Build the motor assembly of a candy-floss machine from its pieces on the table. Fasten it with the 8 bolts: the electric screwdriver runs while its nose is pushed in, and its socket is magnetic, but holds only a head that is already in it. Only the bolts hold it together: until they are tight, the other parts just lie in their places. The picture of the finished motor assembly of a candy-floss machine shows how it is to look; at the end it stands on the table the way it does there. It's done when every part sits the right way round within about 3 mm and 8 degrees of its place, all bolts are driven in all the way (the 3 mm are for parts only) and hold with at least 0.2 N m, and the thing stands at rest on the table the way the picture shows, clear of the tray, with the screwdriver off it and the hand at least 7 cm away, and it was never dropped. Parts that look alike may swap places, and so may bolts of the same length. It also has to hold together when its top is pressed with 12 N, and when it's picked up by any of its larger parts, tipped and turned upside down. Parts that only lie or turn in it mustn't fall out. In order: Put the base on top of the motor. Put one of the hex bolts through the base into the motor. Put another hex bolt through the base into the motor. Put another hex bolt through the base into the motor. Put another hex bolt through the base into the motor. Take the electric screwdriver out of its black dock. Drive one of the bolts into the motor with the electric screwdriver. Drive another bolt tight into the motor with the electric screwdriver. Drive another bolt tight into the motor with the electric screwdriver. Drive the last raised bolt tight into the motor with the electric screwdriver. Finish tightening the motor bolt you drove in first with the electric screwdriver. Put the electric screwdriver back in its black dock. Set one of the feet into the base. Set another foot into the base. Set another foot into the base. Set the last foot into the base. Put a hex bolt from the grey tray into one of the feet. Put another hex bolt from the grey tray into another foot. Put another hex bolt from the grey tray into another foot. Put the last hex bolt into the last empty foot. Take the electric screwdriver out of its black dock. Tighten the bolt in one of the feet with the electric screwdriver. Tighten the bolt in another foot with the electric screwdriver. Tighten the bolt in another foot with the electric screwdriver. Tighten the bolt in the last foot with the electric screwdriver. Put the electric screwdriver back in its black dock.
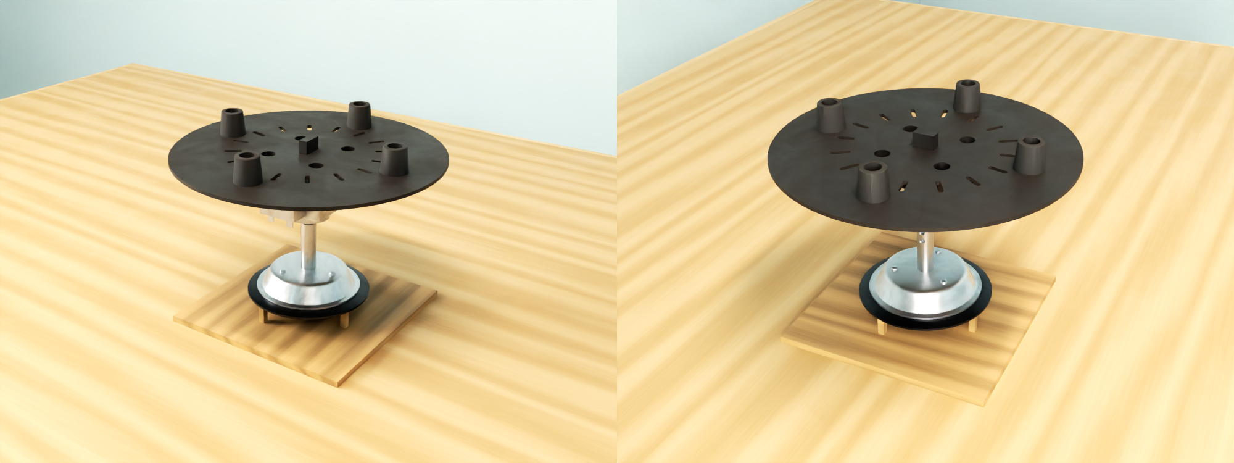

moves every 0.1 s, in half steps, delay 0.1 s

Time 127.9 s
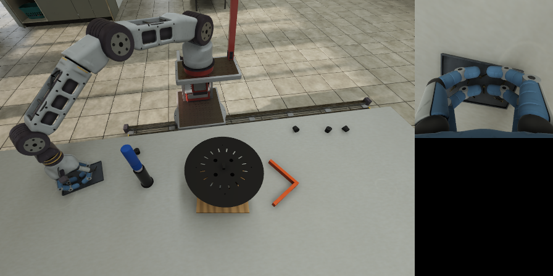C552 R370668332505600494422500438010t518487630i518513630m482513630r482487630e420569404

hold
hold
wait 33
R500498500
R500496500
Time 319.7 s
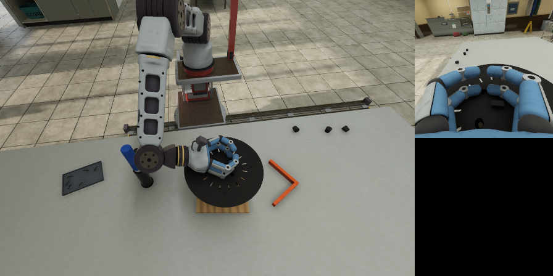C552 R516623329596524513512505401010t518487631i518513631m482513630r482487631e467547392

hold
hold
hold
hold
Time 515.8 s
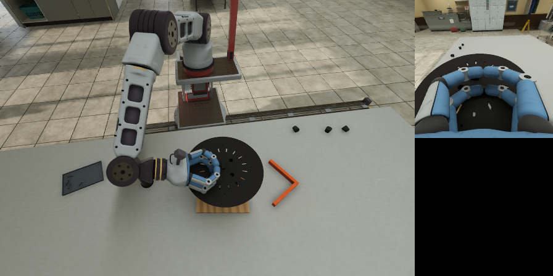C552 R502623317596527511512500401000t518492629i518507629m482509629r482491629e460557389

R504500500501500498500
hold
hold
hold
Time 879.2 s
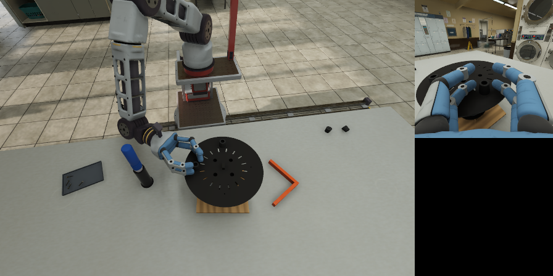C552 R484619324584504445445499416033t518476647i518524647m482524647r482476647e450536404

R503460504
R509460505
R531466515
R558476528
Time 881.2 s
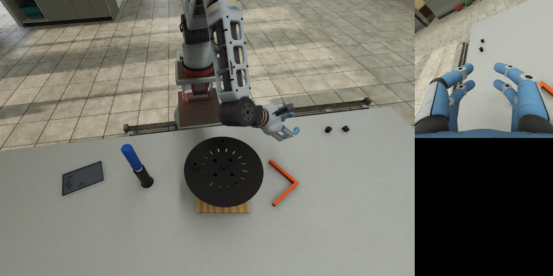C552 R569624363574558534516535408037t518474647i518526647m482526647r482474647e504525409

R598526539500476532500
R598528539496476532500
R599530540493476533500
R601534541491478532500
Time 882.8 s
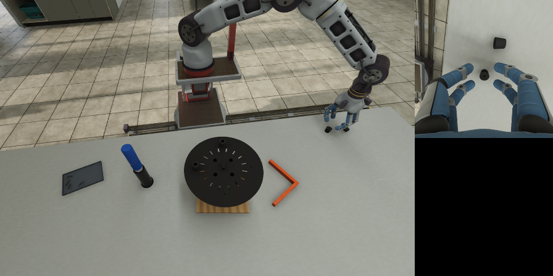C552 R634655392502600501546501411037t518474647i518526647m482526647r482474647e563547435

hold
hold
R500500500
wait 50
R501508498
R502520497
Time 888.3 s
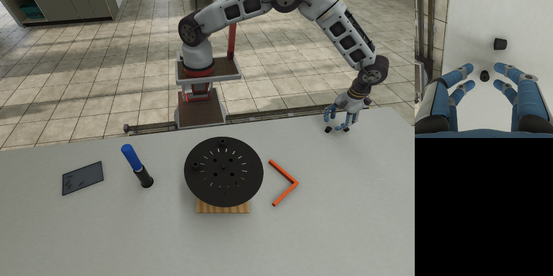C552 R634656392502600501545500411037t518474647i518526647m482526647r482474647e563547435

R502530497
R502532497
R501530498
R500526500
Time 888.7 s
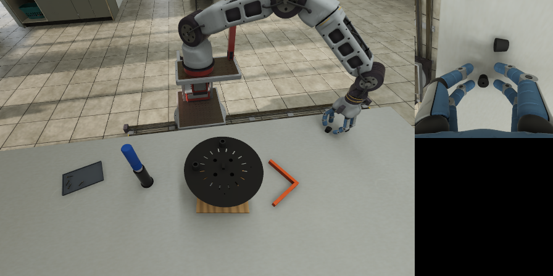C552 R634663391502600502545501411037t518474647i518526647m482526647r482474647e565552434

R499516502
R500508500
hold
hold
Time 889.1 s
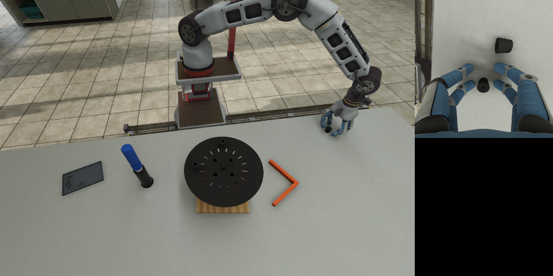C552 R634665391502600501545500411037t518474647i518526647m482526647r482474647e565553434

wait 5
Rt500504500i500497500m500495500r500505500
Rt500507500i500493500m500492500r500508500
Rt500510500i500490500m500489500r500511500
Rt500505500i500489500m500494500r500506500
Rt500505500i500495500m500494500r500506500
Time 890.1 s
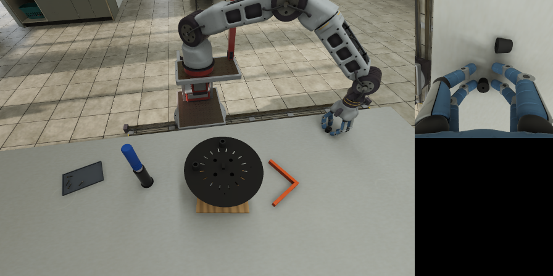C552 R634665391502600501545500411021t518482647i518519647m482518647r482482647e565553434

Rt500501500i500499500m500497499r500503499
Rt500504498i500496498m500492497r500508497
Rt500505498i500493497m500490496r500511496
Rm500490496
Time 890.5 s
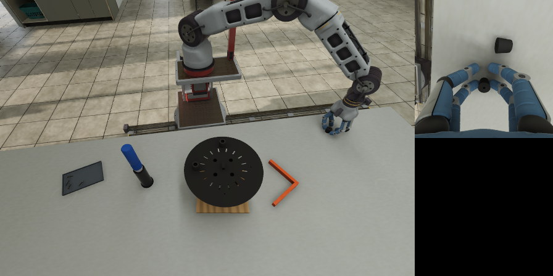C552 R634665391502600501545500411012t518486646i518514646m482517647r482483647e565553434

hold
hold
hold
hold
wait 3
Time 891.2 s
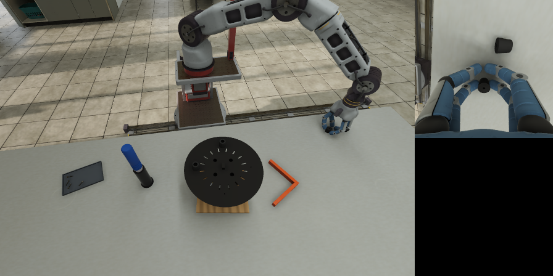C552 R634665391502600501545500411004t518489645i518509644m482516647r482483647e565553434

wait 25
R498496499502500492500
R497490501508500482500
R494486499514500471500
R493488496520500465500
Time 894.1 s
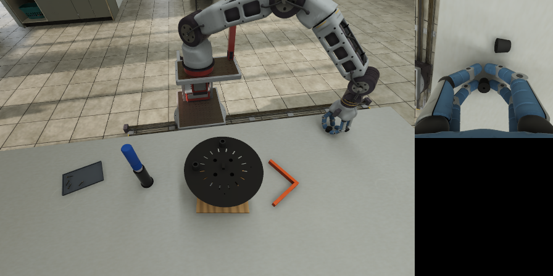C552 R634663391514599507546500411003t518489645i518509644m482516647r482483647e561548432

R490488494522500457500
R490492494526500450500
R488494493528500447500
R488498493528500447500
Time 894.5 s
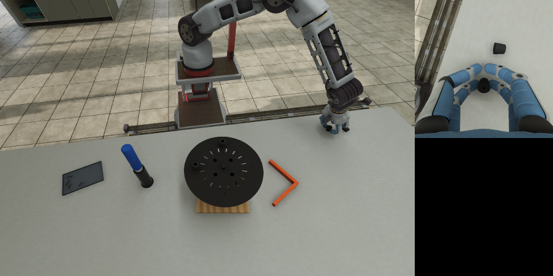C552 R633661391546586524545501411003t518489645i518509644m482516647r482483647e552544423

R488498493526500446500
R488502493527500444500
R490504494528500447500
R490506494525500452500
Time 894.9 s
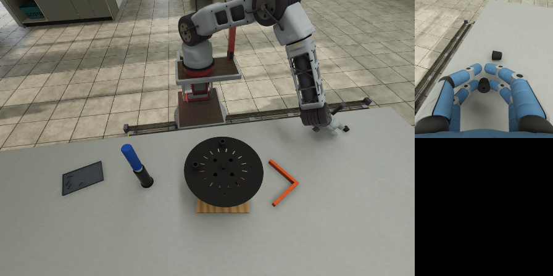C552 R631660390574556538545501411003t518489645i518509644m482516647r482484647e546552412

R491504495519500458500
R493506496516500468500
R497508498512500479500
R498510499507500488500
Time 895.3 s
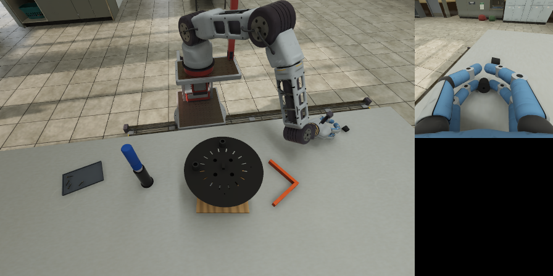C552 R630661389584533543545500411003t518489645i518509644m482516647r482484647e544563405

R499508502
R499504502501500498500
Rt500498500i500503501m500494498r500507497
Rt500492501i500510502m500501499r500499499
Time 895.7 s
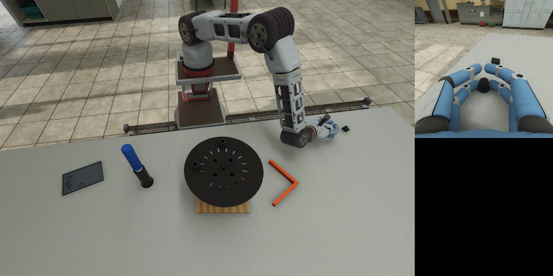C552 R630662389585530543545500411004t518489645i518509644m482516647r482484647e544565405

Rt500486502i500515503m500508500r500492500
R502502501t500487501i500514502m500509500r500490500
Rt500492501m500508501
Rm500504500r500496500
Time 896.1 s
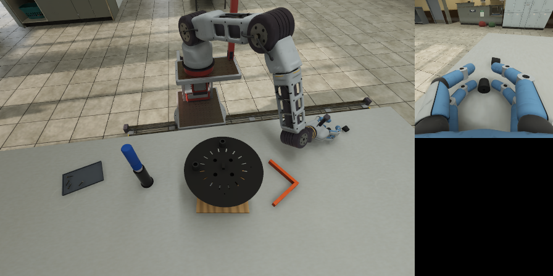C552 R630662389585530543545500411034t518475646i518524647m482525647r482475647e544565405

Ri500502500
hold
R502498501496500507500
R503496502490500517500
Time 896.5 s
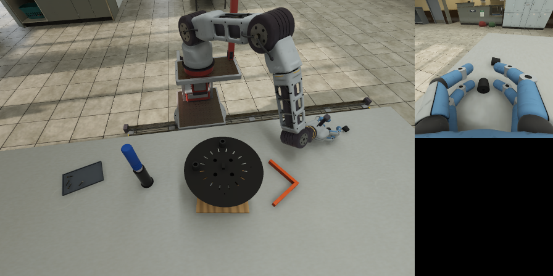C552 R630662389584532543545500411036t518474647i518526647m482526646r482474647e544564405

R507494504486500529500
R509496505482500540500
R510494506475500548500
R510492506472500553500
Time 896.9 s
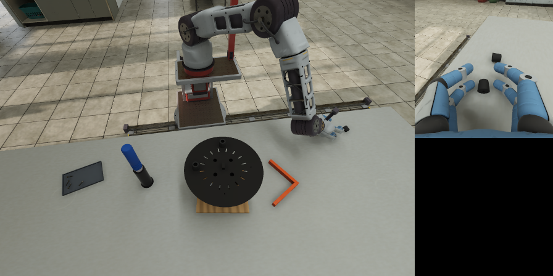C552 R631662390572559537545500411036t518474647i518526647m482526646r482474647e547552413

R510492506473500556500
R513494505472500558500
R513496505470500557500
R513496505471500555500
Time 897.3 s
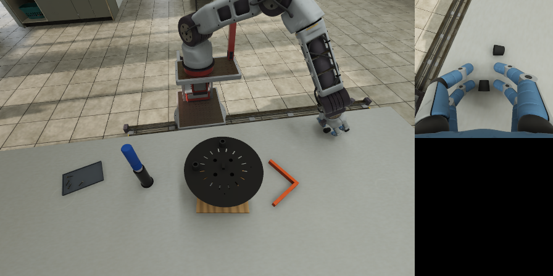C552 R633661391541589521545500411036t518474647i518526647m482526646r482474647e553544425

R510498506473500552500
R507498504476500546500
R503498502481500538500
R504500500486500529500
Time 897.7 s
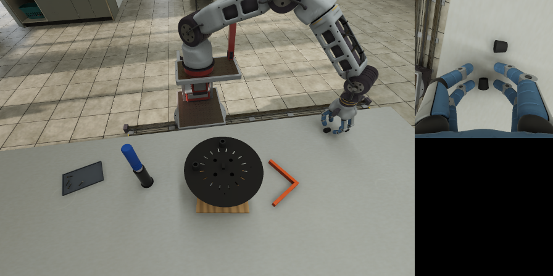C552 R634660391510599505546500411036t518474647i518526647m482526646r482474647e562547433

R502502501492500518500
hold
hold
hold
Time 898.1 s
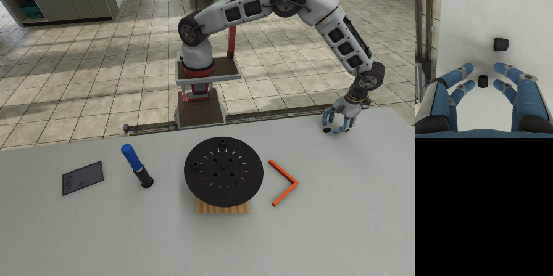C552 R634661391502600501546500411036t518474647i518526647m482526646r482474647e564550434

hold
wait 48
R499502502498502503500
R501504503495504509500
R501508503494504510500
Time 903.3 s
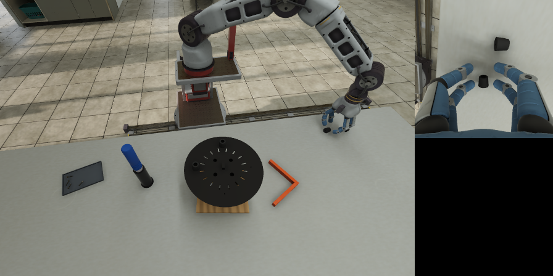C552 R634661391499600500544500410036t518474647i518526647m482526646r482474647e565551435

R500514500496504507500
R498518499498502503500
R500520500
R500514500
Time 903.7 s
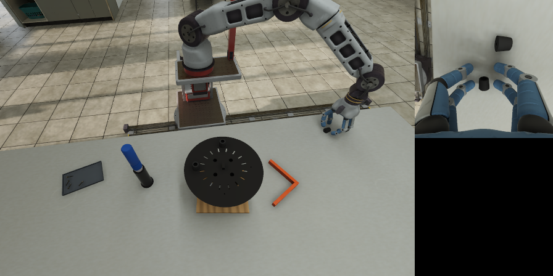C552 R634665391496600498543500410036t518474647i518526647m482526646r482474647e567554435

R500506500
hold
hold
hold
hold
hold
hold
hold
Rt500501499
hold
Ri500501500
hold
Rt500499501
Ri500501501
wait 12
Rt500499500
Ri500502501
hold
Rt500502500i500499500m500499500r500502500
Rt500506500i500495500m500495500r500505500
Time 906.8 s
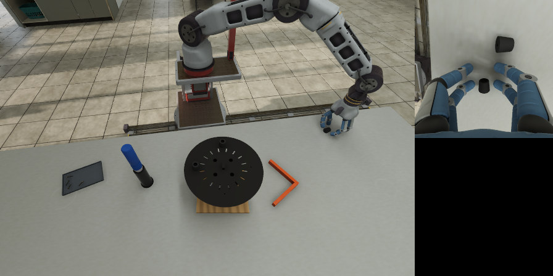C552 R634665391496600498543500410037t518473647i518526647m482526646r482474647e567554435

R500500500t500509500i500491500m500492500r500509500
Rt500510500i500488500m500489500r500511500
Rt500505500i500494500m500495500r500505500
Rt500505500i500495500m500495500r500505500
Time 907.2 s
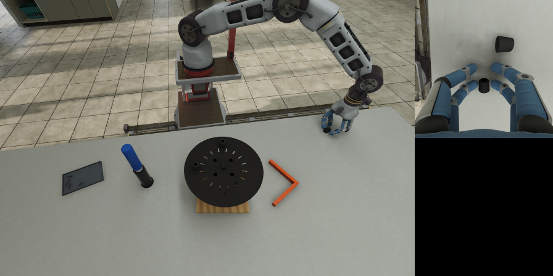C552 R634665391496600498543500410018t518484647i518517647m482518647r482483647e567554435

Rt500502499i500497499m500497499r500504498
Rt500505498i500492497m500491497r500509497
Rt500504498i500493497r500510497
Rr500509497
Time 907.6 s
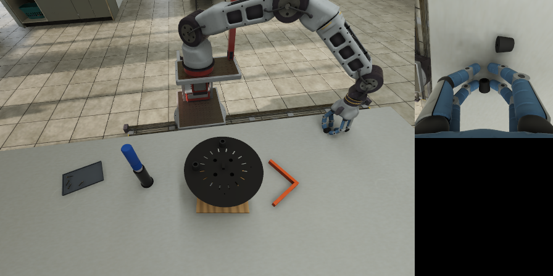C552 R634665391496600498543500410008t518488645i518512645m482517647r482484647e567555435

hold
hold
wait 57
R500490500
R500476500502500501500
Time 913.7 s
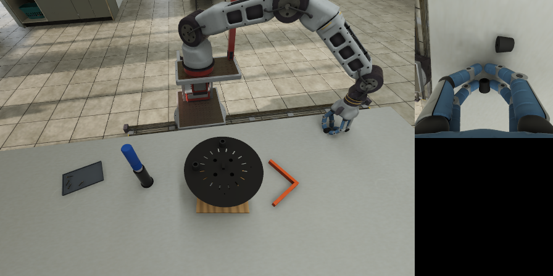C552 R634665391496600498543500410003t518490645i518508644m482517647r482484647e567554435

R497470498509504500500
R492478493518508501500
R481478485526510499500
R466474474532510495500
